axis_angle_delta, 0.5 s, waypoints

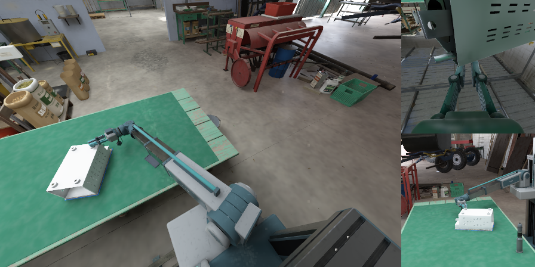R 746 480 161, -19 98 5, -98 -19 -2, 11. Base. Head -28 50. Camera 23 133 806, 57 -31 -76, -47 -88 0

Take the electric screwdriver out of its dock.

position: -1.8 -0.2 4.0; rotation: -0.86 -0.23 0.45 8.0
base: 0.0 0.1 0.0
